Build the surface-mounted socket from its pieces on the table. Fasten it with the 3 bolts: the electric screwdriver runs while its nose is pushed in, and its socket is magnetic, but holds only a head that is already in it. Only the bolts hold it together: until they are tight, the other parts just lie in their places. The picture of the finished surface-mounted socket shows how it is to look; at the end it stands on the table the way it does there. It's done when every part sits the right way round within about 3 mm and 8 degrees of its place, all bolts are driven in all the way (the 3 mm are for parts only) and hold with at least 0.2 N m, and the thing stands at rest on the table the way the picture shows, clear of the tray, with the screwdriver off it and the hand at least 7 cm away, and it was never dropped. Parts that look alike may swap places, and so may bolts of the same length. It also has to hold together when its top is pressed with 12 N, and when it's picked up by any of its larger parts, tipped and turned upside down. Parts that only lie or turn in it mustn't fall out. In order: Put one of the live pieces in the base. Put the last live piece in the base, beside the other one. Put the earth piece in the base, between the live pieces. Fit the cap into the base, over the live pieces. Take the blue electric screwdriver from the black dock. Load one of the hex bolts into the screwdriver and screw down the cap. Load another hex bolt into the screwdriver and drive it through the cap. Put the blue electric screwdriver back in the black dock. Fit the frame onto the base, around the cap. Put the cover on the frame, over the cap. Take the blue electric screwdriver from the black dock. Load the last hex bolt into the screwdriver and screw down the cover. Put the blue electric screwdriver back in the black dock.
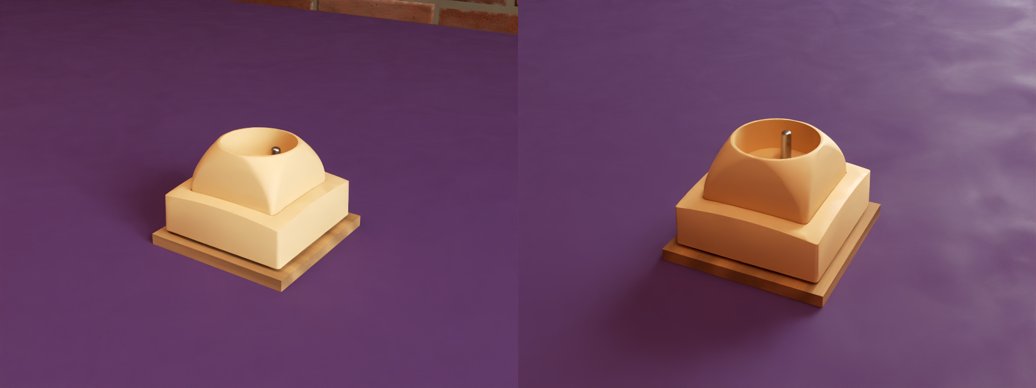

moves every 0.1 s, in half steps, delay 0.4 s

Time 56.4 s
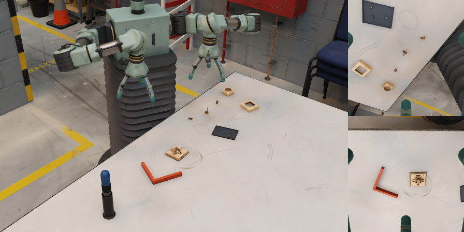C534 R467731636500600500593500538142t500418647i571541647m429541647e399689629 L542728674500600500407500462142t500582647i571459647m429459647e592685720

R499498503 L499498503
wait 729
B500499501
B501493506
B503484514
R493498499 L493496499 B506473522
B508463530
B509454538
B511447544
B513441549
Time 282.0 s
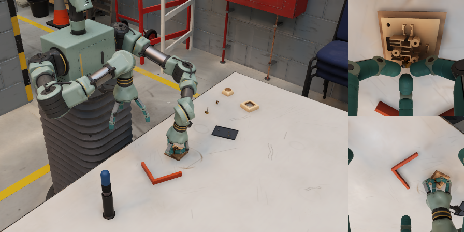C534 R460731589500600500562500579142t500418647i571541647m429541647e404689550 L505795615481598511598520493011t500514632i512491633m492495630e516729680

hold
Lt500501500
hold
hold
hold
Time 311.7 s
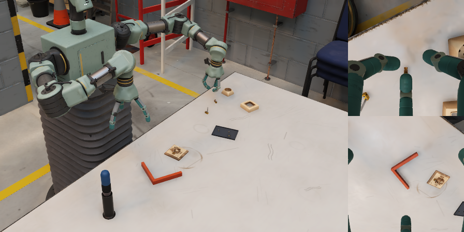C534 R460731590500600500562500579142t500418647i571541647m429541647e404689550 L557784738494599511554494584023t500530644i512493639m487493640e508710778

L512510467499500498500t500496495i493504498m507504498
L512516470498500497500t500496498i494503499m505503499
L508522478t500494497i495503499m505503499
L503528485t500494499i496502500m504502500
L501526494t500492500m504502500
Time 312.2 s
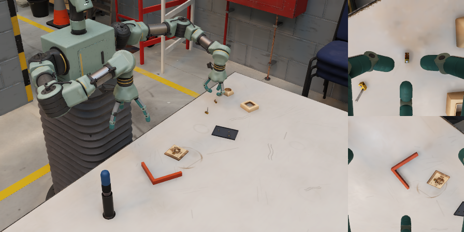C534 R460731590500600500562500579142t500418647i571541647m429541647e404689550 L560787730495599509554495584035t500530635i520489633m480489633e512713772

L499522498t500497499i497502498m503501498
L497512500t500491495i488507492m511506492
Lt500486490i480511483m520511483
Lt500482488i478512480m522513480
Lt500488493i485508487m515508487
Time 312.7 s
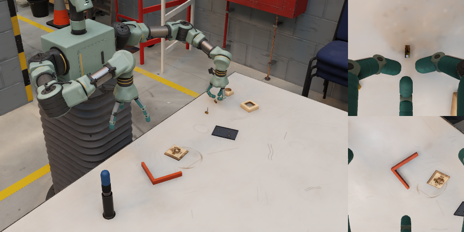C534 R460731590500600500562500579142t500418647i571541647m429541647e404689550 L562792726496600508553495584019t500521633i514492633m487492633e514716768

Lt500503505i507493506m493494506
Lt500504506
Lt500504505
hold
Li501499501m499499501
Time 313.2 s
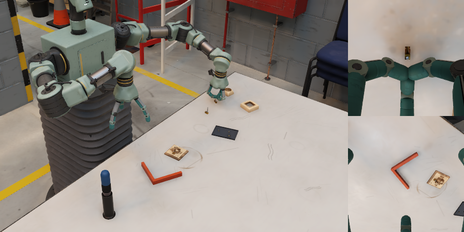C534 R460731590500600500562500579142t500418647i571541647m429541647e404689550 L562794726496600508553495584000t500510627i506499627m494499627e514717768

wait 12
L498500501
L497504502
L498512504
L498520504
L498522504497500500500
L498522504
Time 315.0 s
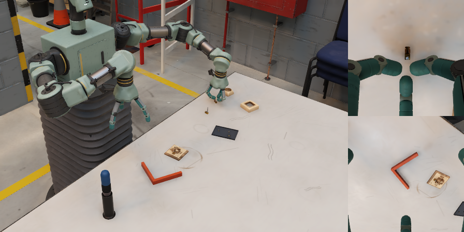C534 R460731590500600500562500579142t500418647i571541647m429541647e404689550 L562794726496600508553495584013t500514633i513493633m487493633e514717768

L498516504
L497510502
L497504500
hold
hold
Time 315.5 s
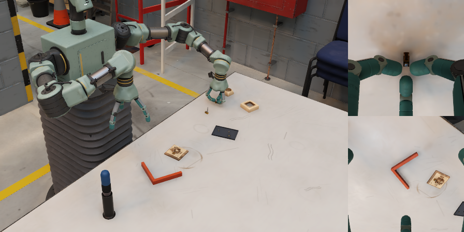C534 R460731590500600500562500579142t500418647i571541647m429541647e404689550 L562798727496600507554496584013t500514633i513493633m487493633e514718768

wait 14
Lt500499500i499501500m501500500
Lt500495500i496503500m504502500
hold
Lt500495500i495503500m504503500
Lt500500499i500500499m504503500
Lm504503500
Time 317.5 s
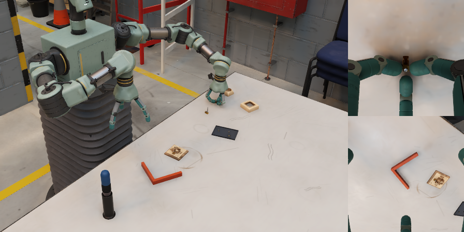C534 R460731590500600500562500579142t500418647i571541647m429541647e404689550 L562800727496600507553496584013t500514633i512493633m488493633e514719768

Lm505502500
Lt500496498i495503497m502501497
Lt500493497i492505495m504502495
Lt500492496i490507494m505503494
Li490508493
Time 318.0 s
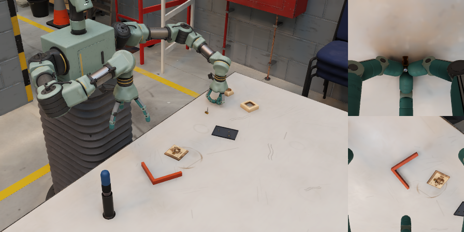C534 R460731590500600500562500579142t500418647i571541647m429541647e404689550 L562800727496600507554496584006t500512633i511493633m493496633e514719768

hold
hold
L497492500m504502497
L497486500t500492495
L497476500
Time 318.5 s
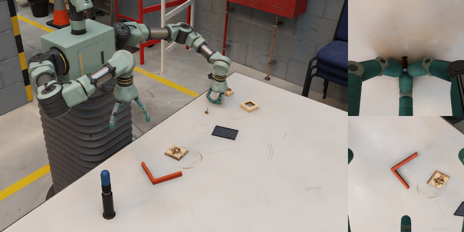C534 R460731590500600500562500579142t500418647i571541647m429541647e404689550 L562800727496600507553496584003t500511633i510492633m496497630e514719768

L497470500i492509492
L497470500
L497476500
Li492510492
hold
